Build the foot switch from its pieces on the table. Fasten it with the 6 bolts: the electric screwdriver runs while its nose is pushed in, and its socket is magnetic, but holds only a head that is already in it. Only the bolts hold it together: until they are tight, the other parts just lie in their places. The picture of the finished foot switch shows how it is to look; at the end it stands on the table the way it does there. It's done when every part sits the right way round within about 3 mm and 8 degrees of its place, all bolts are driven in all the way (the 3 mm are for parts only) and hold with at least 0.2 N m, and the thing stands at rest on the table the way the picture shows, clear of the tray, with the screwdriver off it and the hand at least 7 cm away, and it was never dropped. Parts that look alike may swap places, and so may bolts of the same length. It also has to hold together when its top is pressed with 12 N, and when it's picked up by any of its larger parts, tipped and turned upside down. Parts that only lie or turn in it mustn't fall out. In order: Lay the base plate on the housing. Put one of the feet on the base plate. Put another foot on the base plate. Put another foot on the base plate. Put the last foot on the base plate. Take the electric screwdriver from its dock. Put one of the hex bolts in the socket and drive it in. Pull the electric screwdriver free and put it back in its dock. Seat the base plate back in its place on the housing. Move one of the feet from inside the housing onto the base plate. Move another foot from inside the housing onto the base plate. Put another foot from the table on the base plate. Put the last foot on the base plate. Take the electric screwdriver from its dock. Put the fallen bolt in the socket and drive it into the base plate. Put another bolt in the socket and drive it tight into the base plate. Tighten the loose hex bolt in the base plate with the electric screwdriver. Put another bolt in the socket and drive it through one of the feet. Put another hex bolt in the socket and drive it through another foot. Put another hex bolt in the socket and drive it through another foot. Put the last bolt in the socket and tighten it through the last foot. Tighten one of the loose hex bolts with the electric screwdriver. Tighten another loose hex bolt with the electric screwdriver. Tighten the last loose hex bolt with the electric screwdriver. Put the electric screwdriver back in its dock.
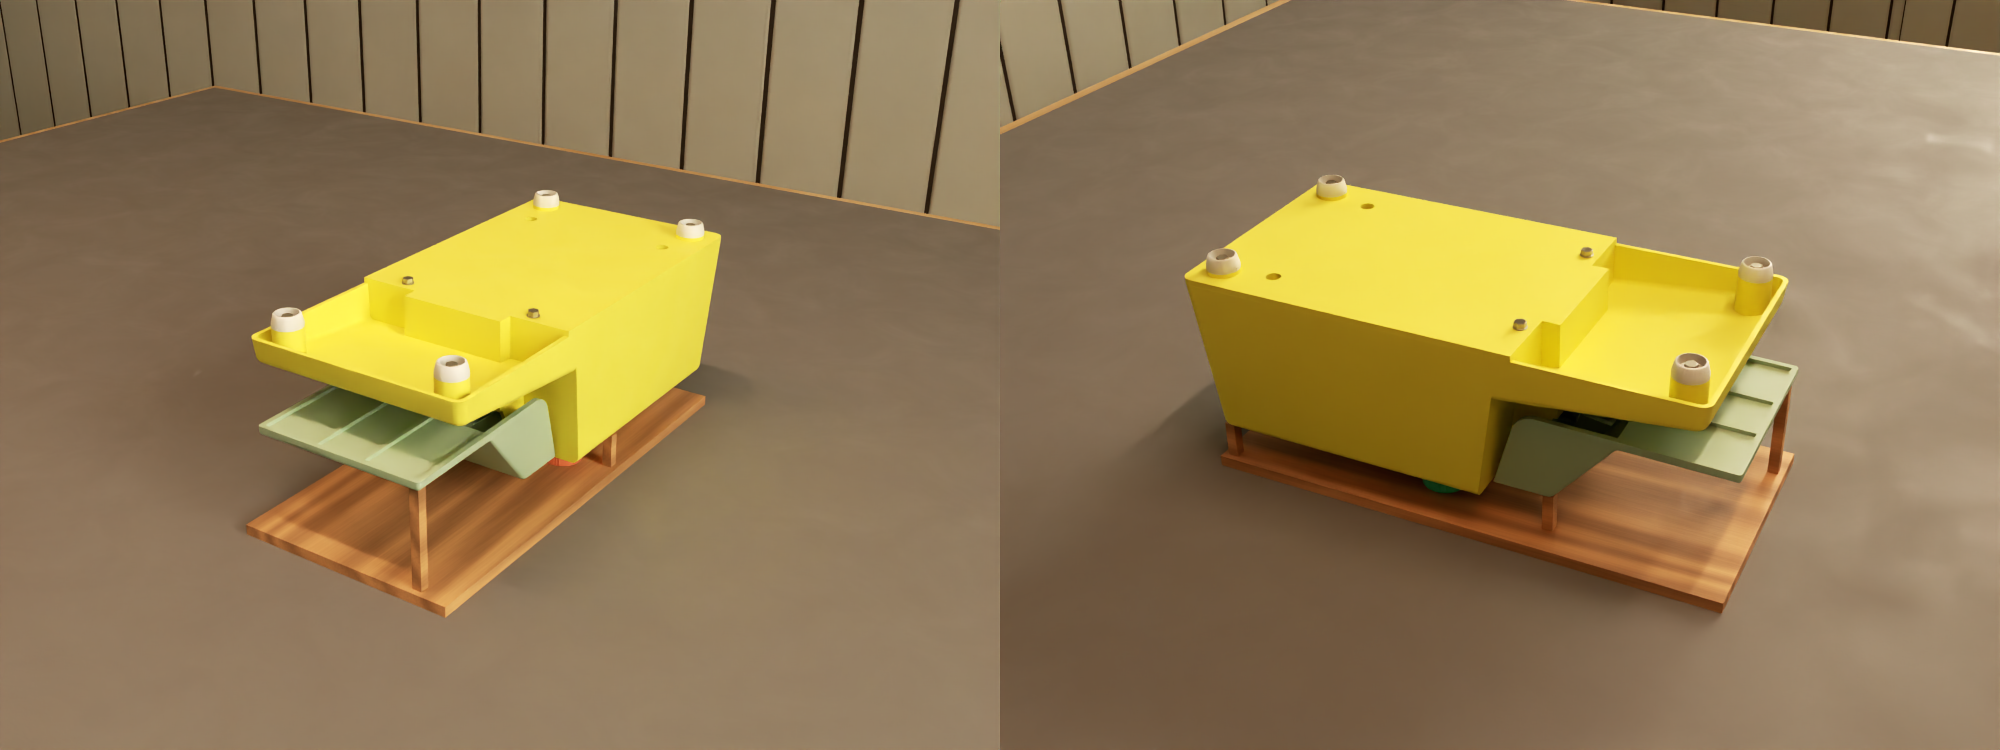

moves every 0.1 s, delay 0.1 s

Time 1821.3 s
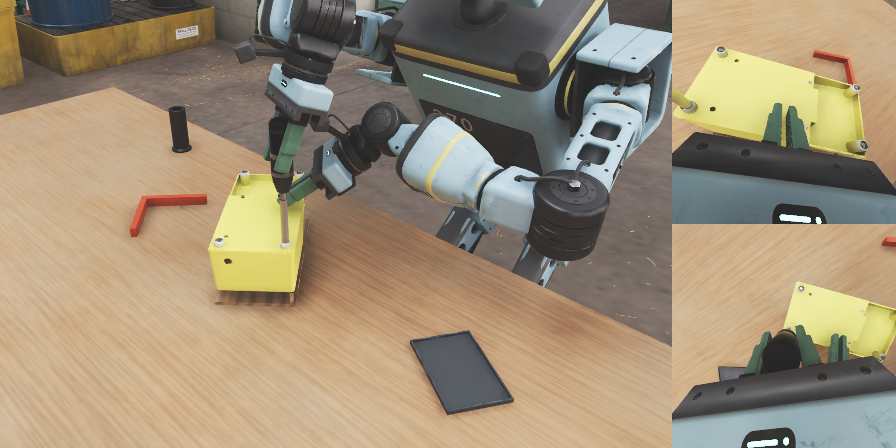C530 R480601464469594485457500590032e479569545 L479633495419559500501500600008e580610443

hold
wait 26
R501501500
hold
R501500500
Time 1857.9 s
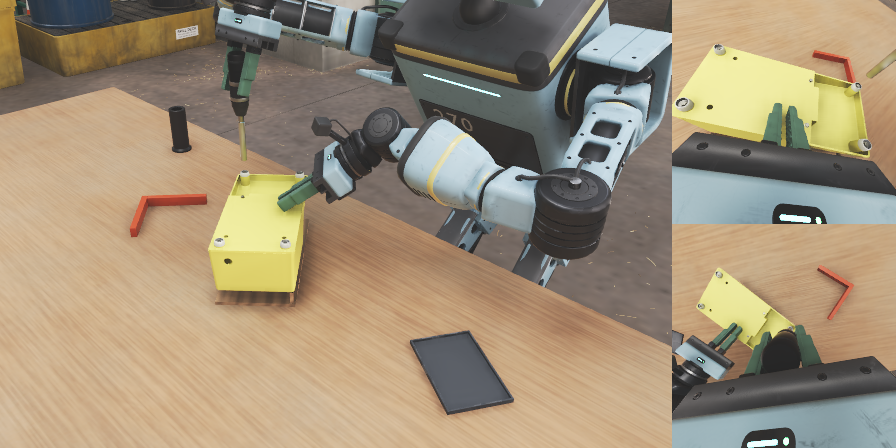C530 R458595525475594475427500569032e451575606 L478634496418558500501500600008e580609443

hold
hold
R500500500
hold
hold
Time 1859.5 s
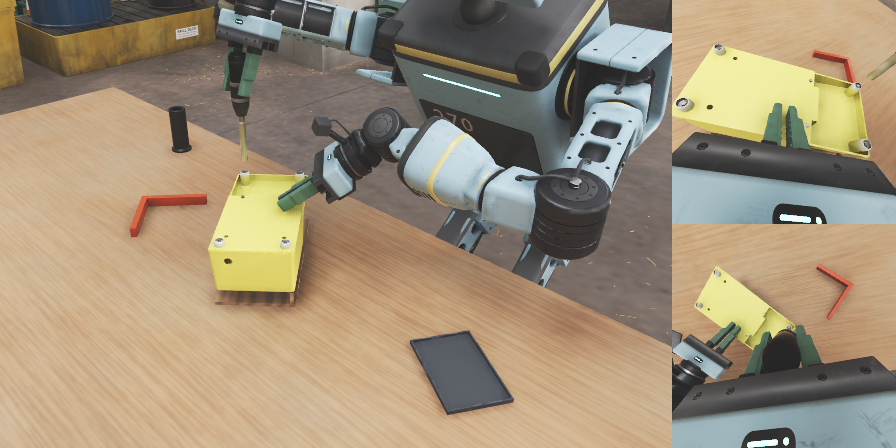C530 R458596525476594475427500569032e451575607 L478634495418558500501500600008e580609443

hold
hold
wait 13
R499500499
R499503499
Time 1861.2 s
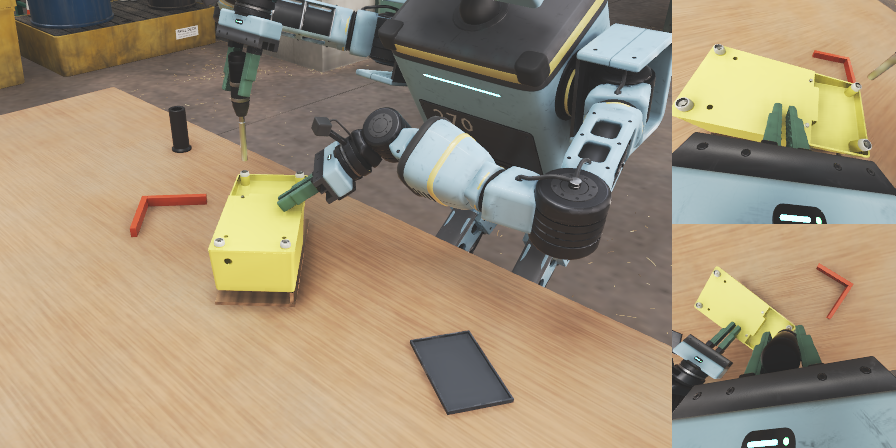C530 R458596525476594475427500569032e451575607 L478634495418558500501500600008e580609443

R499506499
R499509500
R500511500
R500509499
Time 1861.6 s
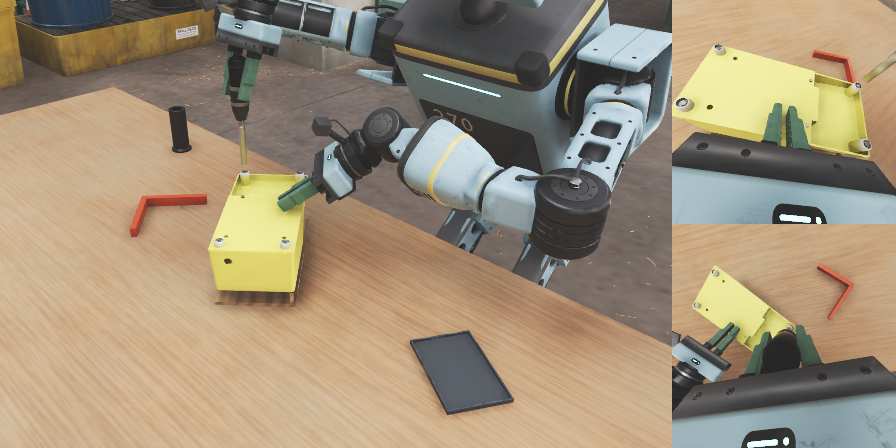C530 R458598525476594475427500569032e451577607 L478634495418558500501500600008e580609443

R499506499
R499504500
hold
hold
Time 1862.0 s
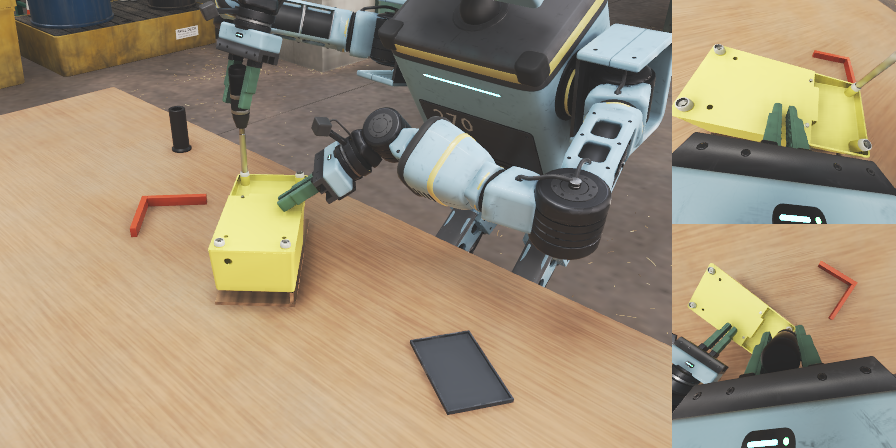C530 R458601525476594475427500569032e450578608 L478634495418558500501500600008e580609443

hold
hold
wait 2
R500502499
R500505499
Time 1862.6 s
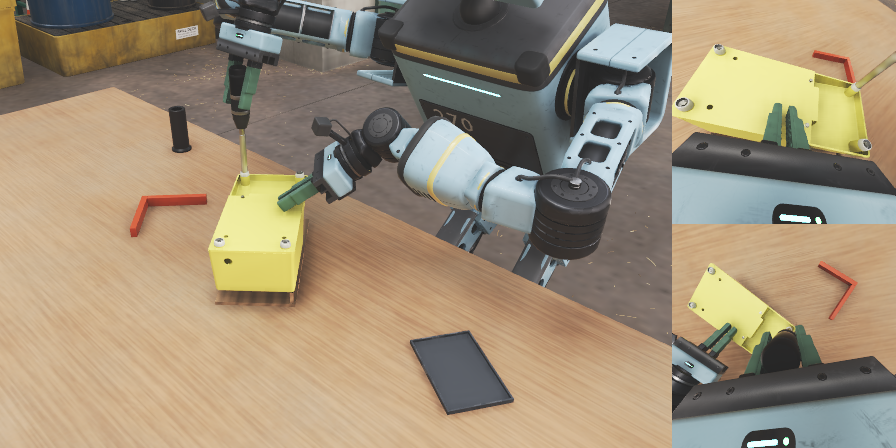C530 R458601525475593474427500569032e450578608 L478634495418558500501500600008e580609443

R500507499
R500507500
hold
R499506499
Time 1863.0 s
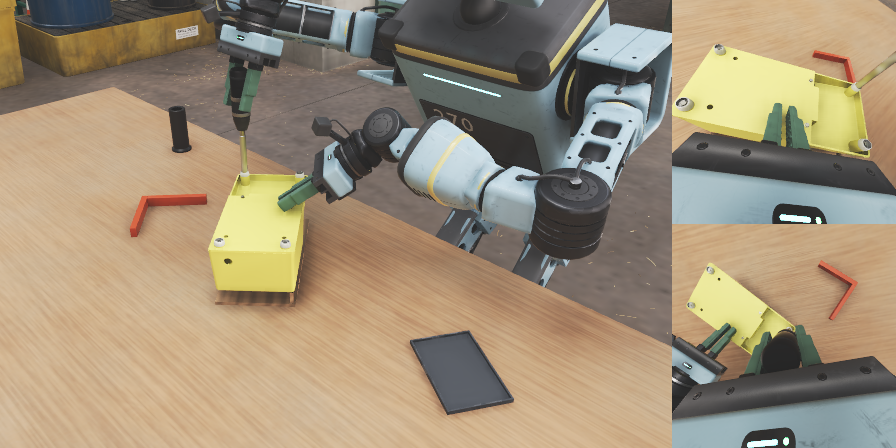C530 R458602525475593474427499569032e450579608 L479634495418558500501500600008e580609443

R499506499
hold
hold
R500506499
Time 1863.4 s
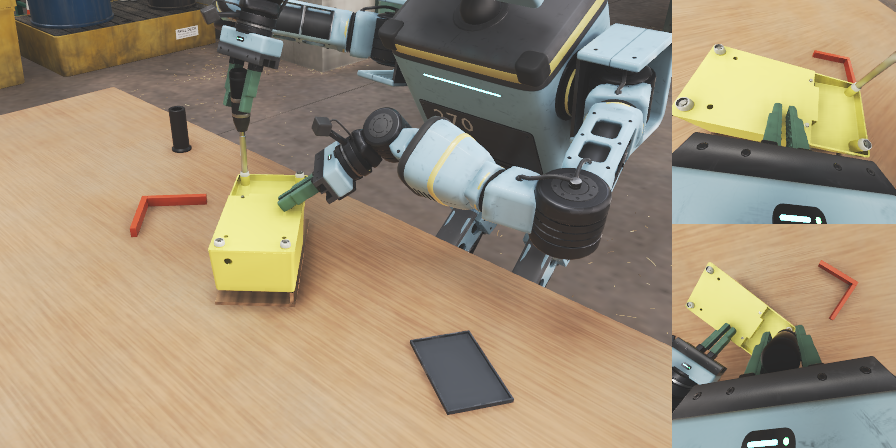C530 R458603525475593474427499569032e450579608 L479634495418558500501500600008e580609443

hold
hold
R499506499
hold
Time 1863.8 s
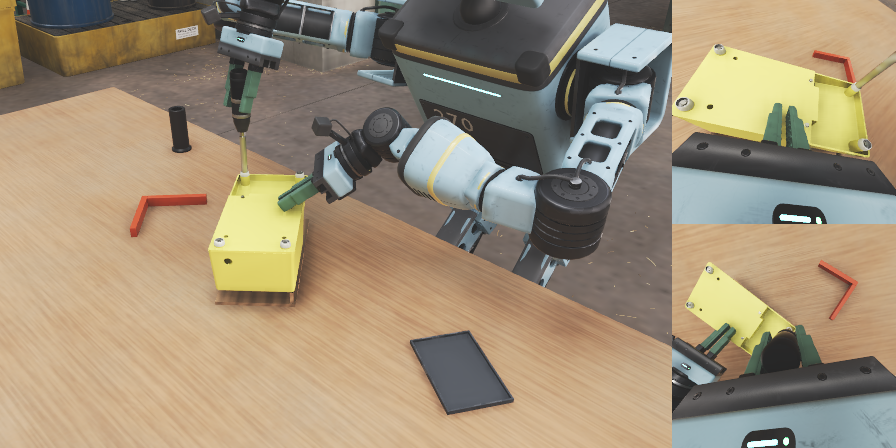C530 R458603525475593475427499569032e450579608 L479634495418558500501500600008e580609443

hold
hold
R500506500
hold
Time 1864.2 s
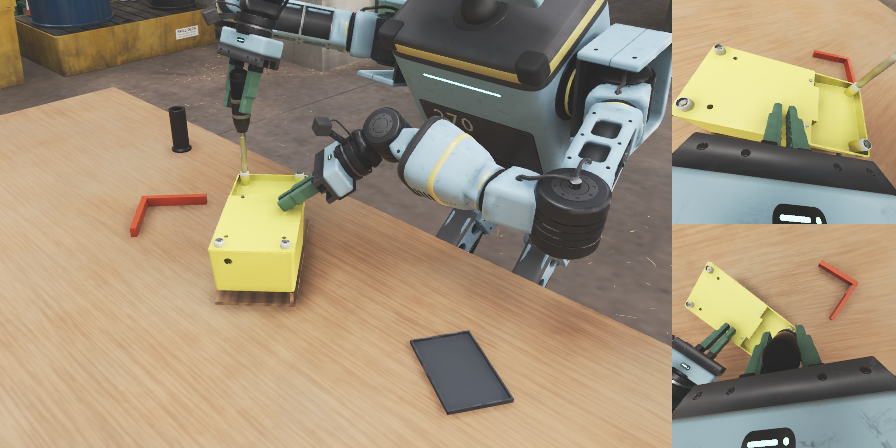C530 R458603525475593474427499568032e450579608 L479634495418558500501500600008e580609443

hold
R499506499
hold
hold
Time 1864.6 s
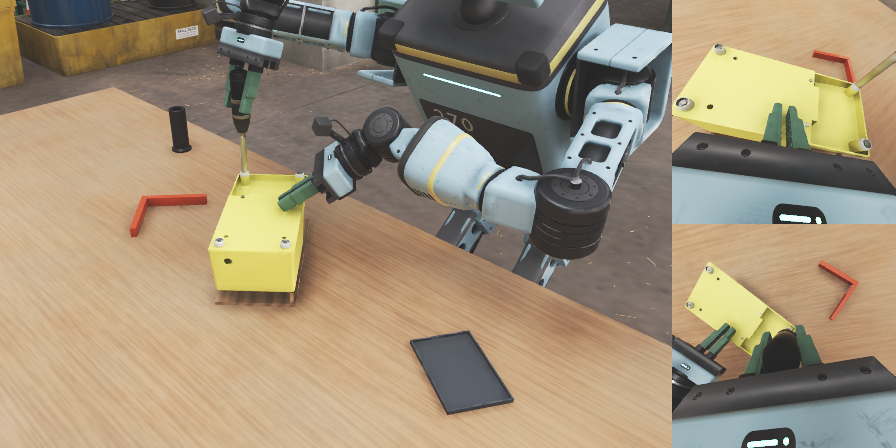C530 R458603525475593474427500569032e450579608 L479634495418558500501500600008e580609443

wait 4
R500503499
R500500499
R500497499
R500495499
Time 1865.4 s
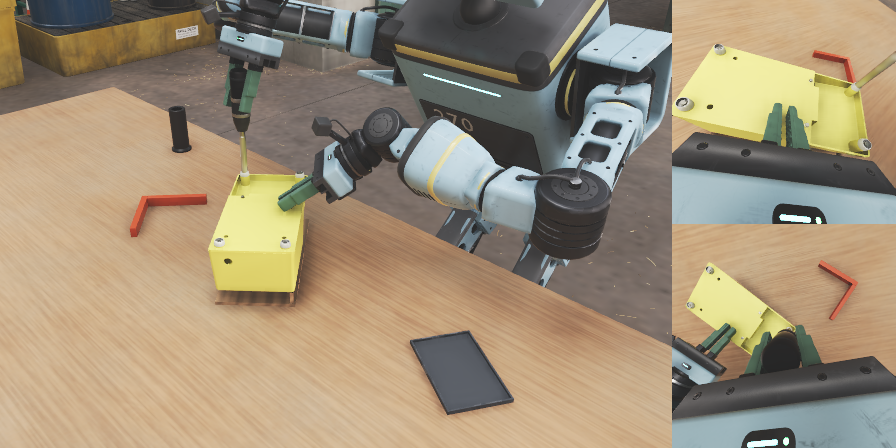C530 R458602525475593474427499569032e450579608 L479634495418558500501500600008e580609443

R500490499 L500507499
R500486500
R500490500
hold
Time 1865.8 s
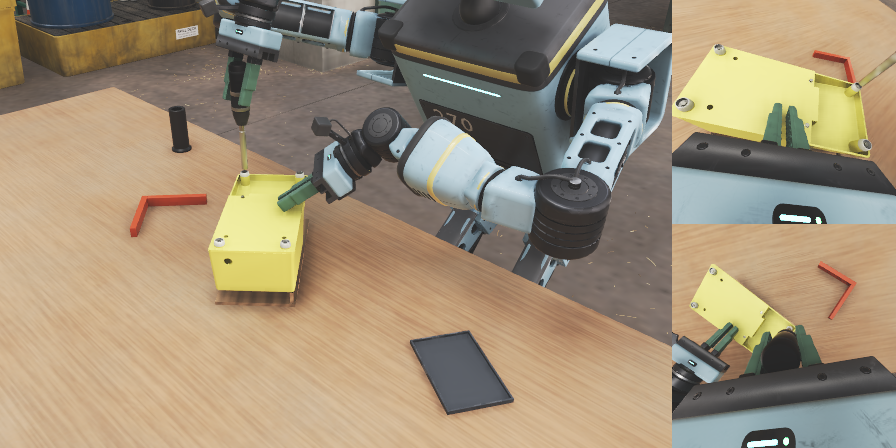C530 R458599525476594475427500569032e450577607 L478634495418558500501500600008e580609443

hold
hold
hold
hold
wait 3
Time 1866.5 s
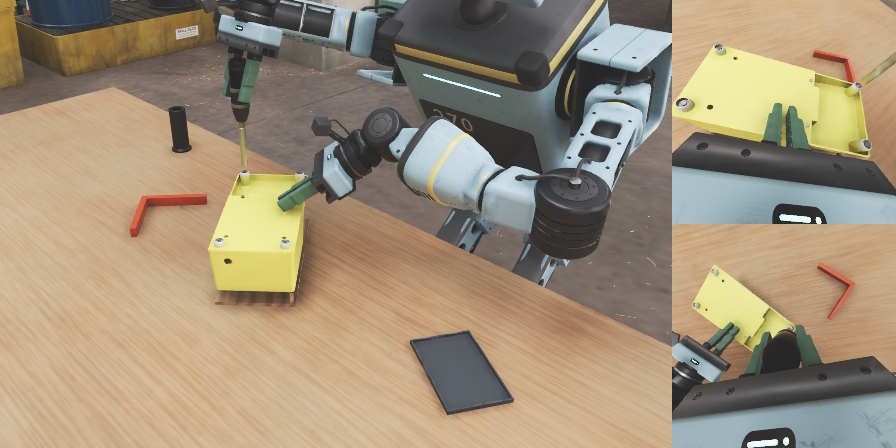C530 R458598525476594475427500569032e450577607 L478634495418558500501500600008e580609443

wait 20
R500499499
R503496499500499500500
R508493499500498500500
R517490499500496500500
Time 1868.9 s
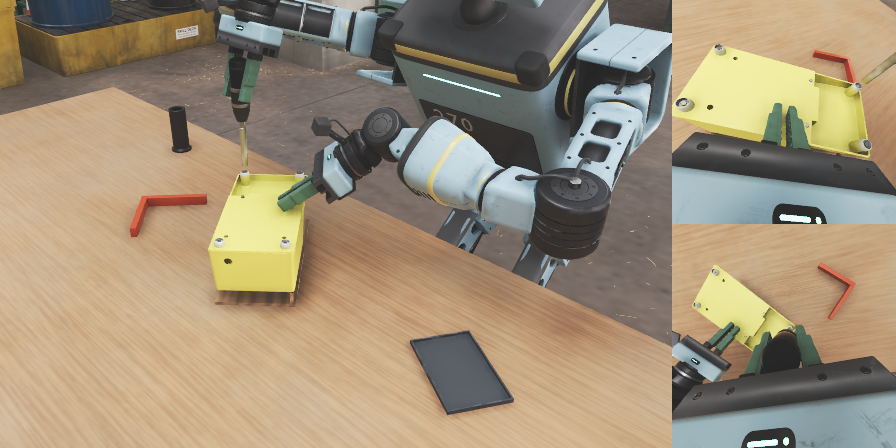C530 R459598525476594475427500568032e450577606 L478634495418558500501500600008e580609443

R526488499500494500500
R534489499500492500500
R538494498500491499500
R536501499500492499500
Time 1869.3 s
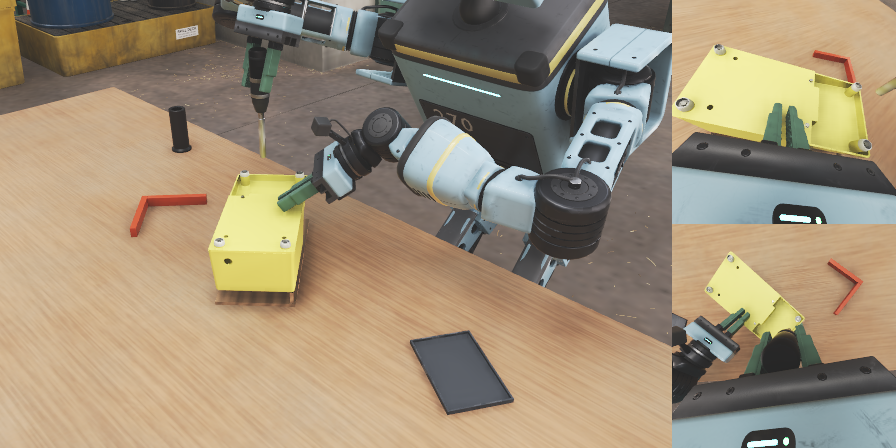C530 R469593524478593472421499562032e451574603 L478634495418558500501500600008e580609443

R530506499500493500500e502496492
R521507499500495500500
R513505499500497499500
R505502499
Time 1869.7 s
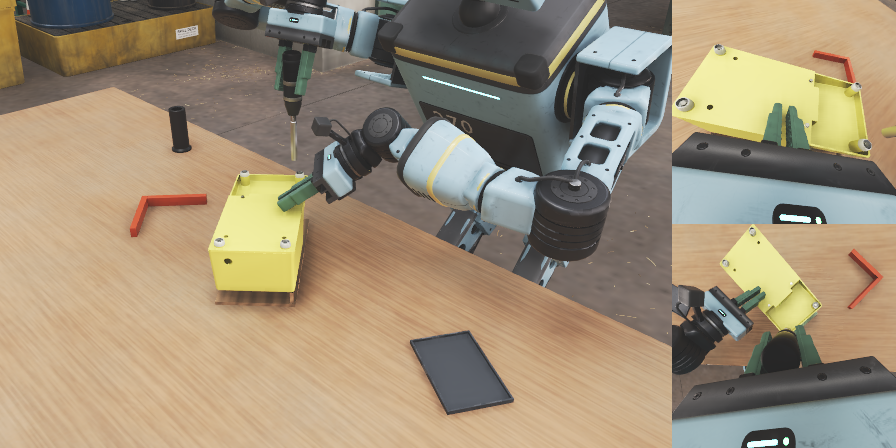C530 R483595524481594470415500553032e452572599 L479634495418558500501500600008e580610443

R501501500500499500500
hold
hold
hold
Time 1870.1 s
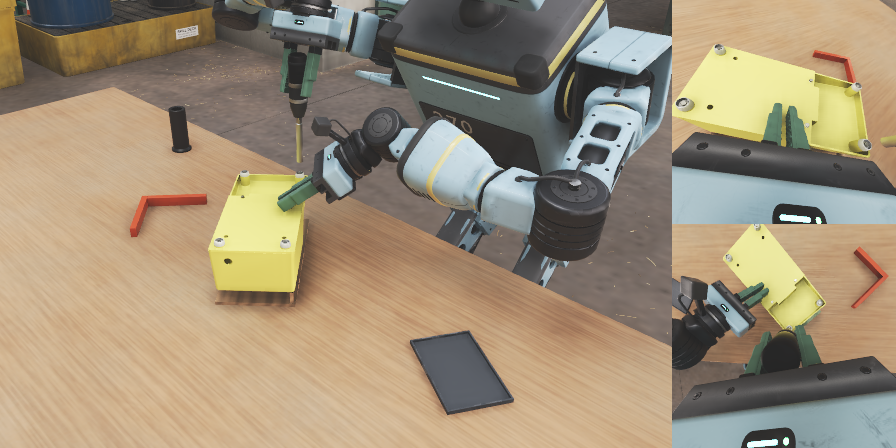C530 R484596524482594470415500552032e452572599 L478634495418558500501500600008e580610443

hold
hold
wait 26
R499501500
R499504499
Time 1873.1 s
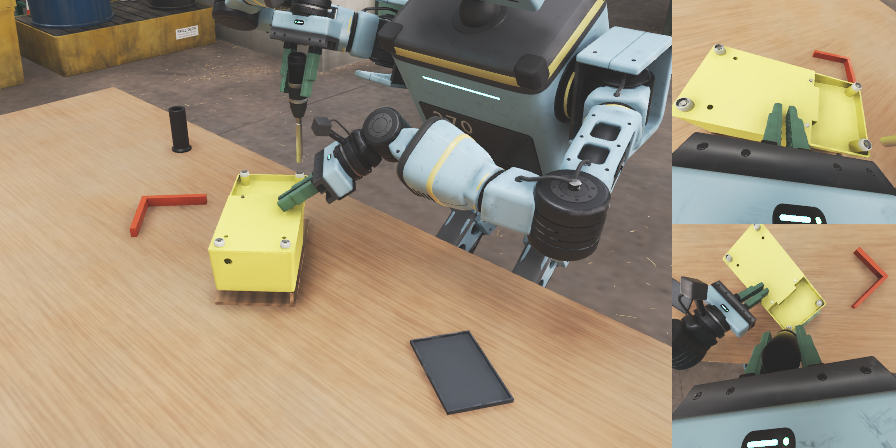C530 R484596524482594470415500552032e452572599 L478634495418558500501500600008e580610443

R500507499
R500509499
R499510499
R499508500
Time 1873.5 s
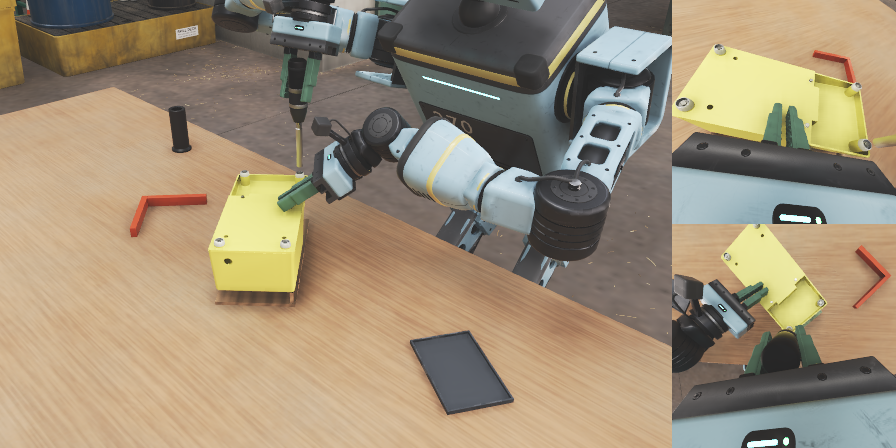C530 R484598524482594470415500552032e451574599 L478634495418558500501500600008e580610443

R500506500
R500503500
R500502500
hold
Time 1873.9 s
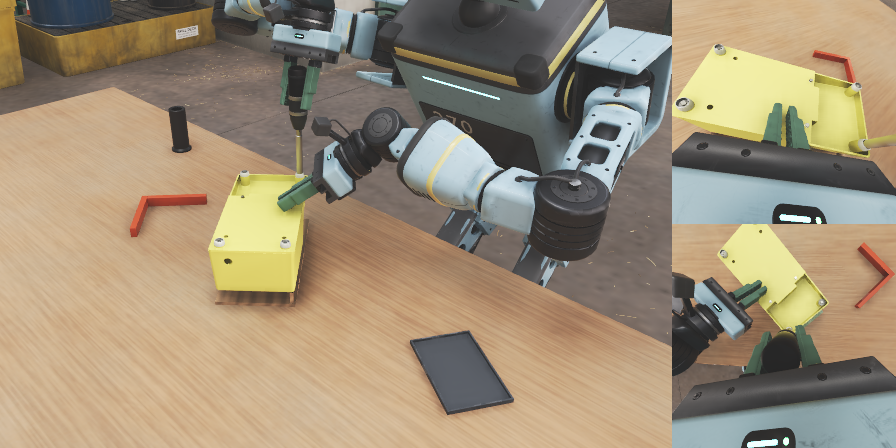C530 R484601524482594470415500552032e451575599 L478634495418558500501500600008e580610443

hold
hold
hold
hold
R499502499
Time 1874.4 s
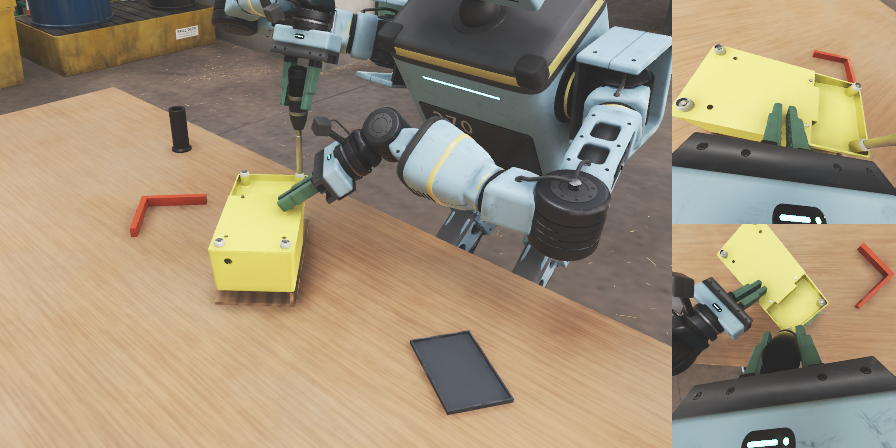C530 R484601524481593470415500552032e451575599 L478634495418558500501500600008e580610443

R499504500 L500508499
R499505500
R499505500
R499505499
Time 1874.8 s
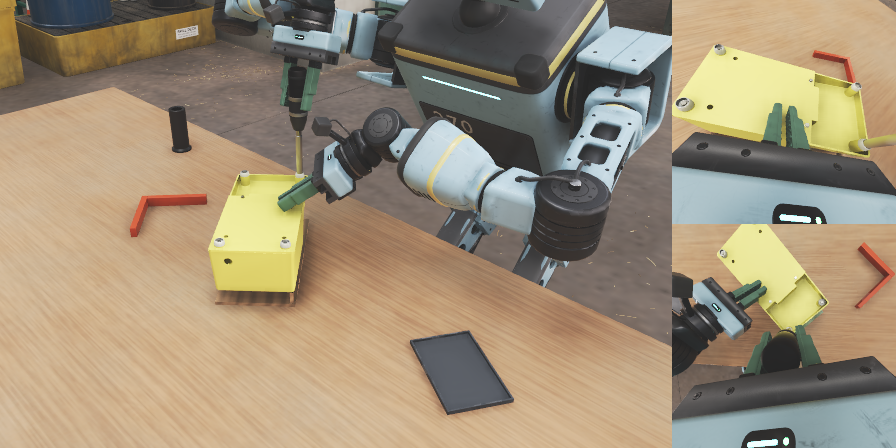C530 R484602524481593469415500552032e451576599 L479634495418558500501500600008e580610443

R499505499
L500507499
hold
R499505500 L500508499
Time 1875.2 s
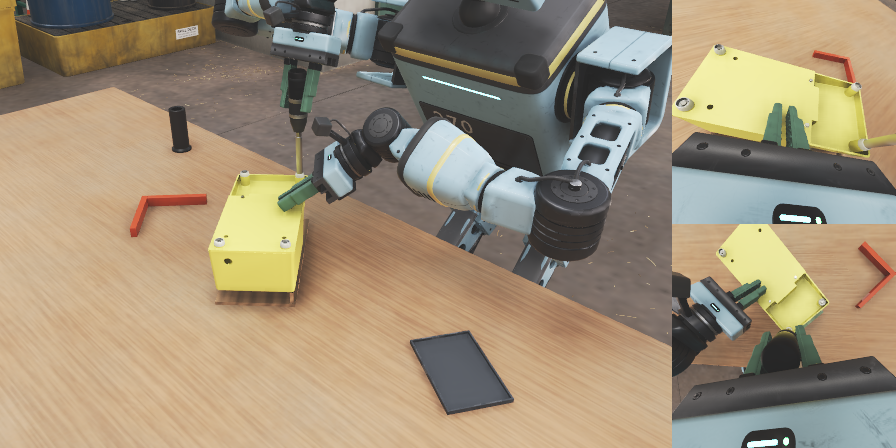C530 R484603524482593470415500552032e451576599 L479634495418558500501500600008e580610443

hold
hold
hold
hold
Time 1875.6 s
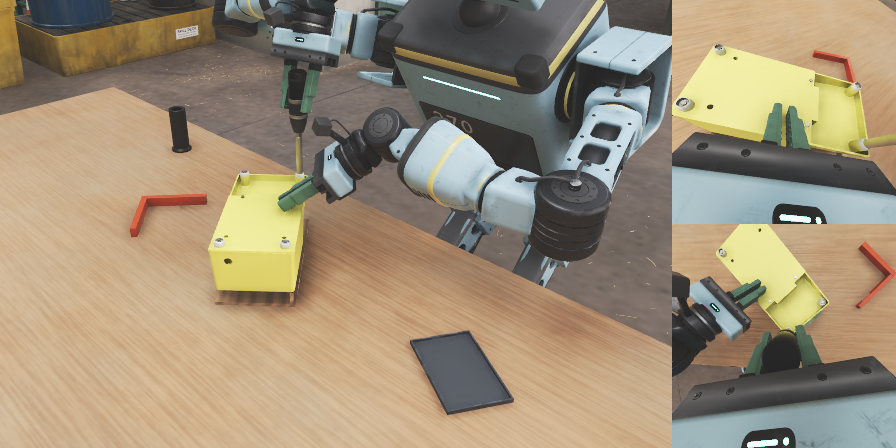C530 R484603524481593469415500552032e451576600 L479634495418558500501500600008e580610443

R499505499
hold
hold
hold
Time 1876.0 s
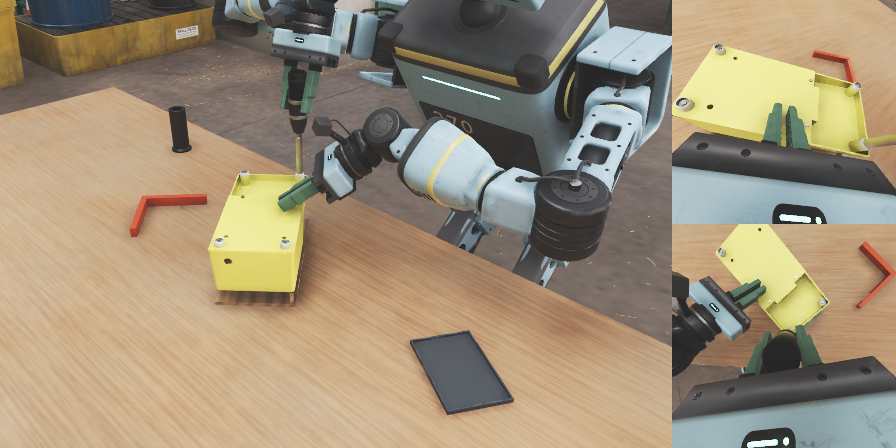C530 R484603524482593470415500552032e451577599 L479634495418557500501500600008e580610443

R499505500
hold
hold
hold
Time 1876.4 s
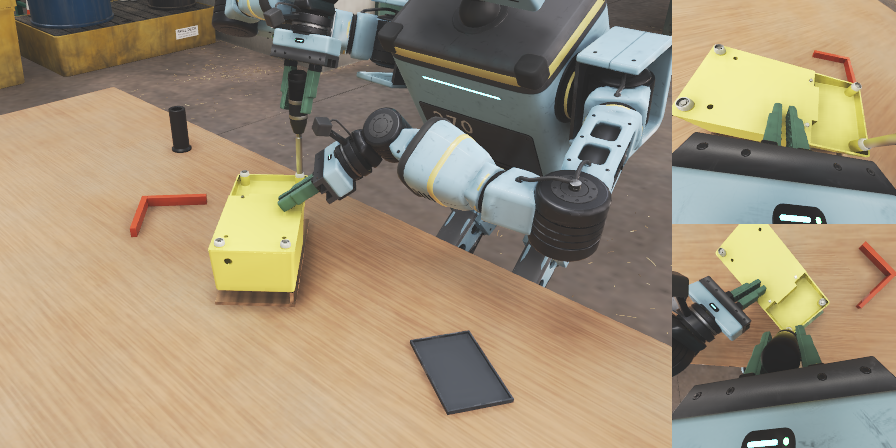C530 R484603524482593469414500552032e451577600 L479634495418557500501500600008e580610443

hold
hold
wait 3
R499501499
R499498499
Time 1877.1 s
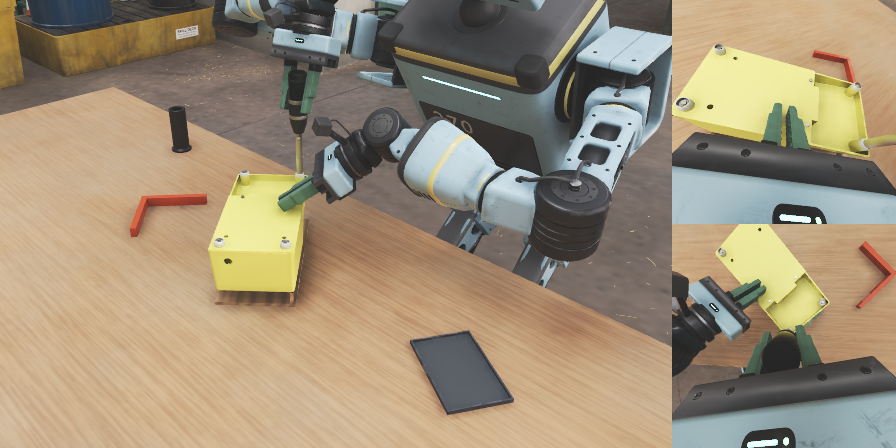C530 R484603524481593469415500552032e451577600 L479634495418557500501500600008e580610443

R499496499 L500507499
R499493500
R499488500
R500486500
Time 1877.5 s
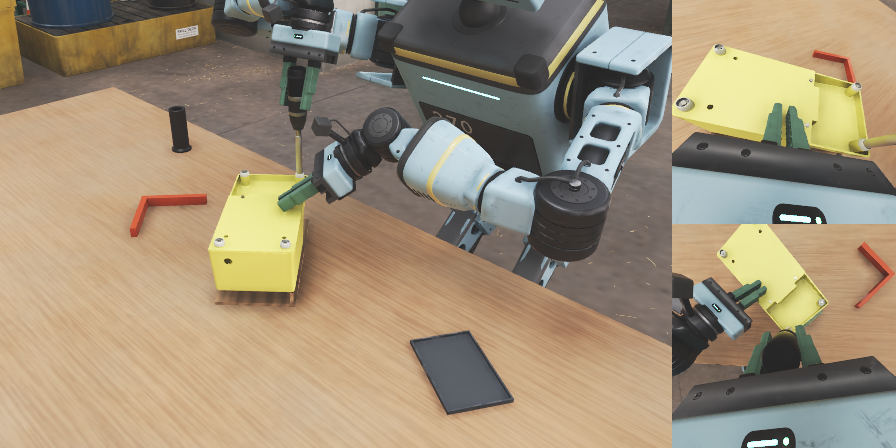C530 R484601524482594470415500552032e451576599 L479634495418558500501500600008e580610443

R500491499
hold
hold
hold
hold
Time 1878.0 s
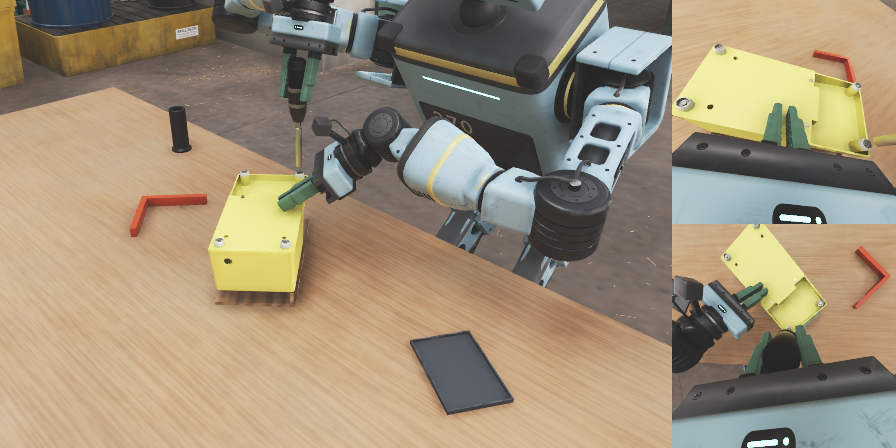C530 R484598524482594470415500552032e451574598 L479634495418558500501500600008e580610443

hold
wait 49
R498500501
R495500505 L500504499
R490499511 L500500499
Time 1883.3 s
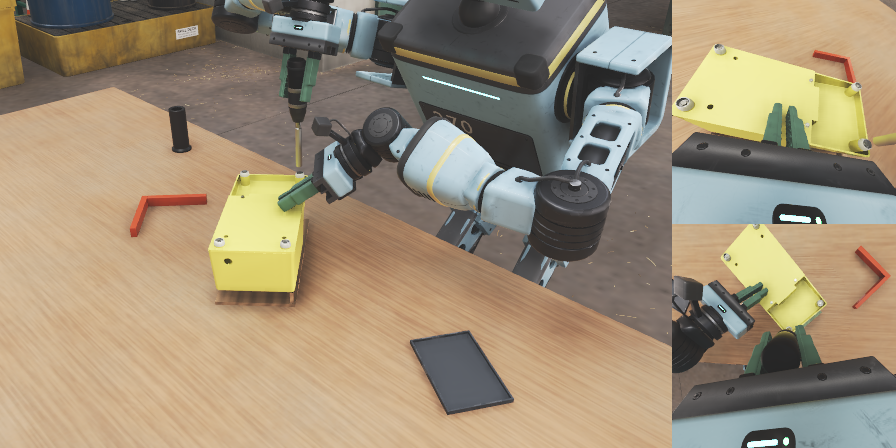C530 R484598524482594470415500552032e451574599 L479634495418558500501500600008e580610443

R483498520 L499490499
R477497529 L499477500500500499515
R471497536e502509547 L500465501
R467497540 L500458501500500500532e496472499
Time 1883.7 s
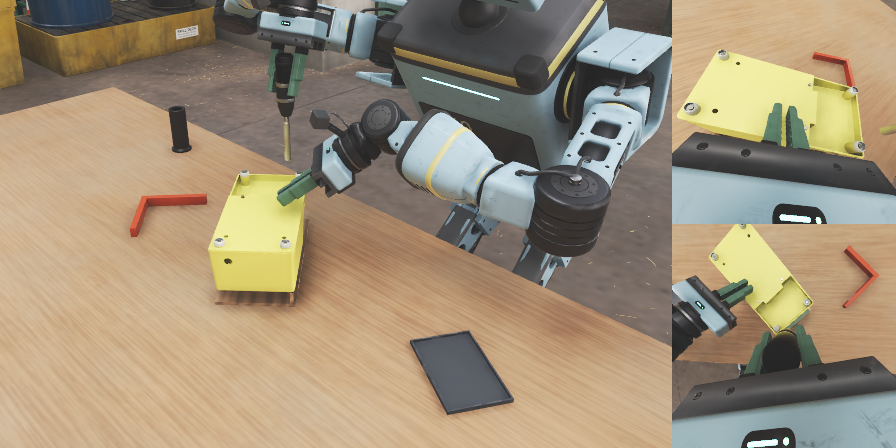C530 R477597532482594470415500552032e451577609 L478630495419559500501500600008e579607443

R467497542 L500454501
R467496542 L500453500500500500514
R466498542 L500461500
R465496541501502500500 L500467500e498478502
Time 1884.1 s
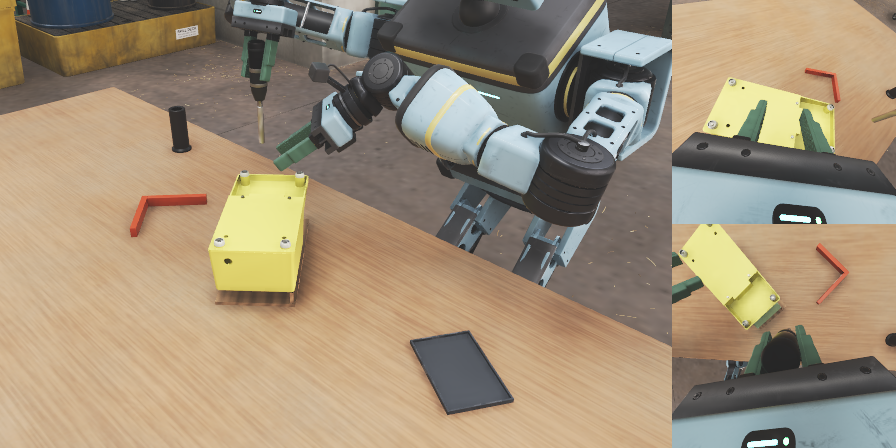C530 R463596550482594470415500552032e454582632 L478611495419559500501500600050e577595443

R465496541501504500500 L500478500
R466496541500506500500 L500486500
R466498542500509500500
R465498542501511500500
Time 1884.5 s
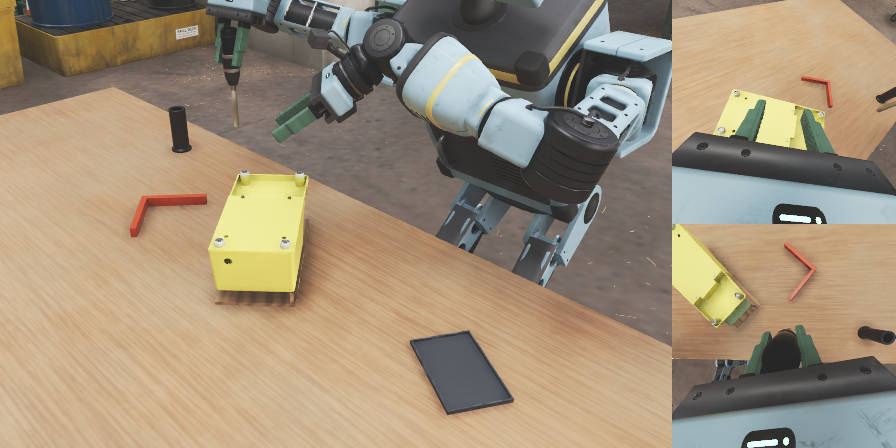C530 R448595568481594471417500556032e462586648 L478600495420559501501500600050e576588443

R465498542501513500500
R465499542501514500500
R465500543501515500500e511507514
R465501543500515500500
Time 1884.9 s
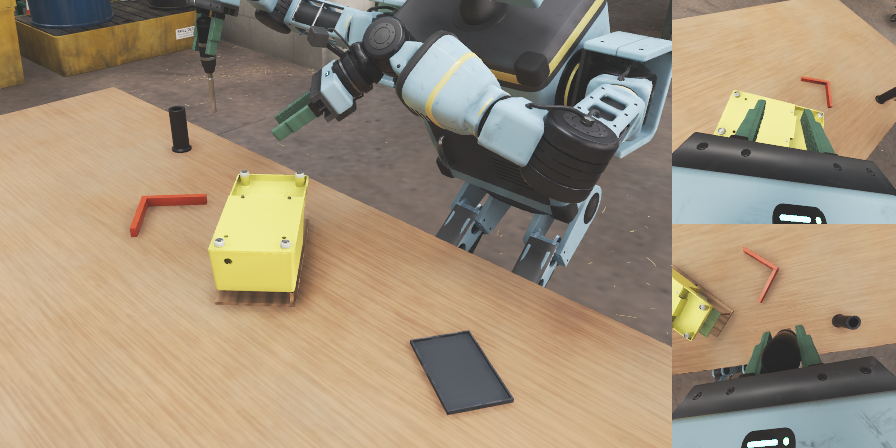C530 R433595587476594476429500570032e469588658 L478600495419559500501500600050e576588443

R465502543500515501500
R465504541500515501500
R466508539500514501500
R469511536500513501500e506504506
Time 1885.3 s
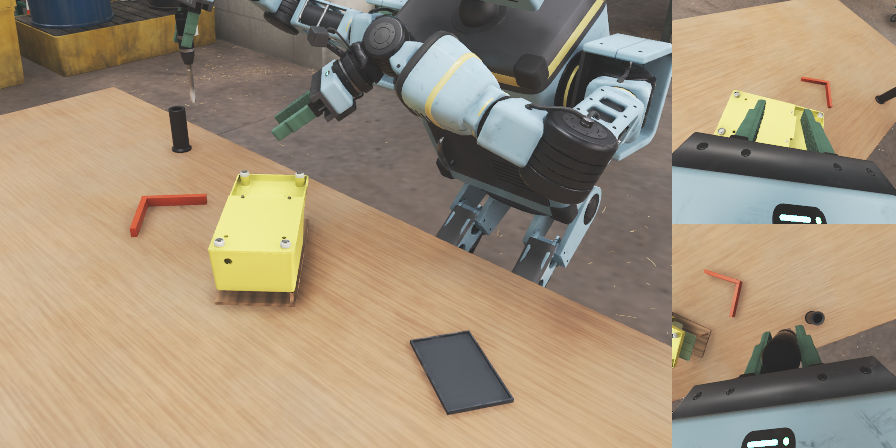C530 R418596606472594482446500584032e473590663 L478600495419559500501500600050e576588443

R475512528500511501500 Le501498500
R482511520500508501500e503503504
R490508511500505501500
R496506505
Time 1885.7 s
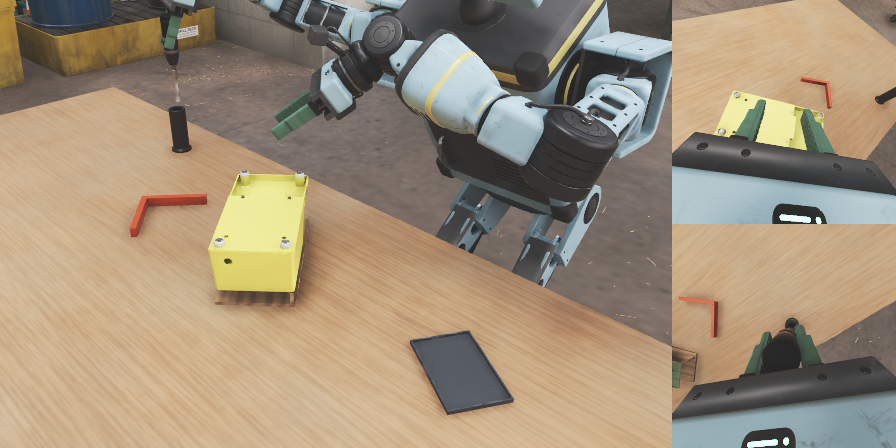C530 R407601619468594486460500592032e476591665 L478599495419559500501500600050e576588443

R499501501
L501500500
hold
hold
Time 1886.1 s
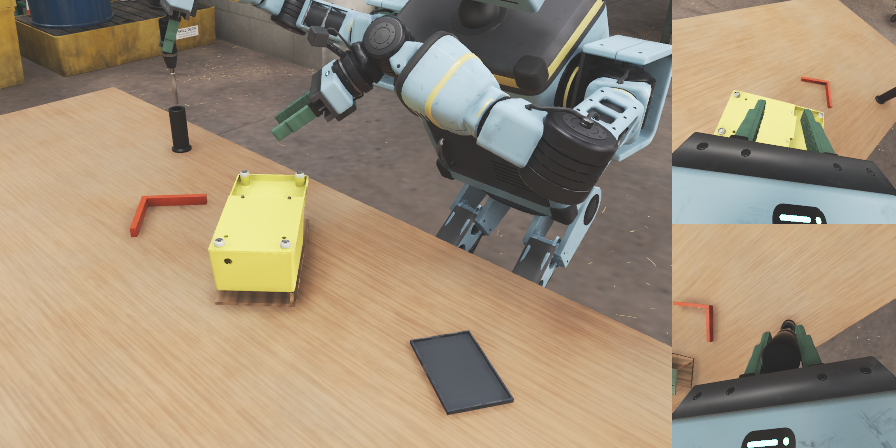C530 R406603620468594487462499592032e476592666 L478600495419559500501500600050e576589443

hold
R500499499
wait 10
R500501500
R500504499
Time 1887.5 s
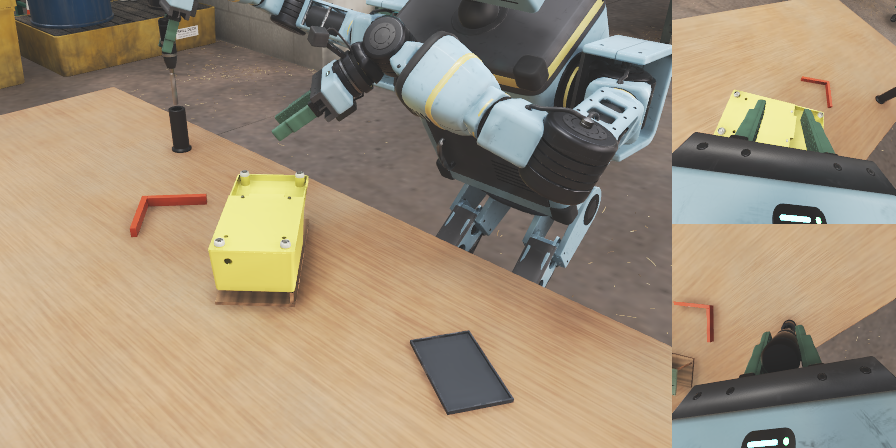C530 R406603620468594487462499592032e476592666 L478600495419559500501500600050e576589443

R500511498
R501519497
R501527498
R500531500
